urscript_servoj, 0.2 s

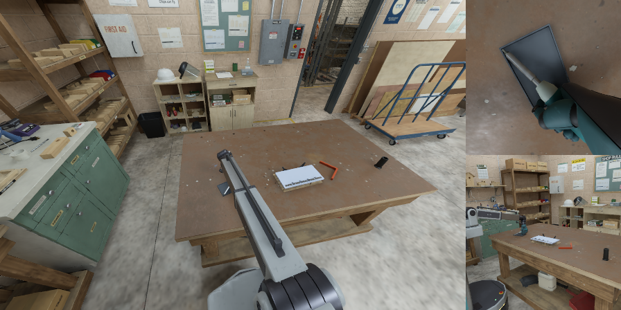R joints -7 76 260 -23 -98 -35, 665 -22 30, -64 -68 -37, 34 19 -92, 0, tips 36 65 102, 19 31 74, 5 28 74, -8 26 68, -20 28 68. Torso joints 645. Base. Camera 37 156 872, 73 -13 -67, -18 -98 0
servoj([-0.1134, 1.3307, 0.260, -0.4073, -1.7066, -0.6041])
rq_move(255)
set_thumb([0.036, 0.065, 0.102])
set_index([0.019, 0.031, 0.074])
set_middle([0.005, 0.028, 0.074])
set_ring([-0.008, 0.026, 0.068])
set_little([-0.020, 0.028, 0.068])
set_torso([0.645])
set_base([0.000, 0.000, 0.0000])

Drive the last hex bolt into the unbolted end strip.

servoj([-0.1132, 1.3319, 0.258, -0.4045, -1.7064, -0.5839])
set_thumb([0.034, 0.067, 0.101])
set_index([0.020, 0.030, 0.068])
set_middle([0.005, 0.029, 0.073])
set_ring([-0.008, 0.026, 0.062])
set_little([-0.018, 0.028, 0.053])
set_base([0.000, 0.000, 0.0001])
